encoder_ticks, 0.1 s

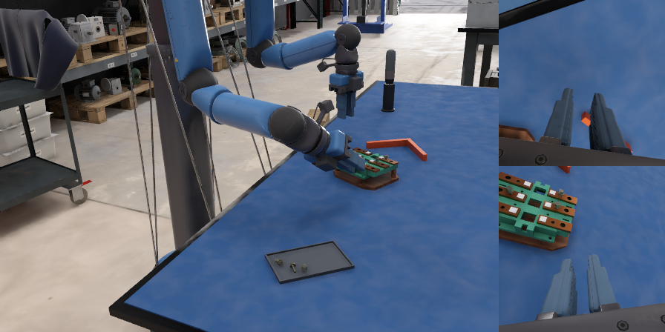R joints 21 1 90 53 -81 65, 517 -195 96, 44 68 -59, 88 -18 44, 18. L joints -9 -10 118 1 -108 -17, 365 168 97, 0 -1 -100, 44 90 -1, 22. Torso joints 716. Base. Camera 852 -1228 559, -47 79 -39, 87 49 -6
2289,2064,3071,2654,1122,2788,18,1944,1938,3390,2055,817,1859,22,716,0,0,2048

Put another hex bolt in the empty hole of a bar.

2324,2057,3124,2544,1107,2716,21,1944,1939,3390,2054,817,1860,22,716,0,0,2048
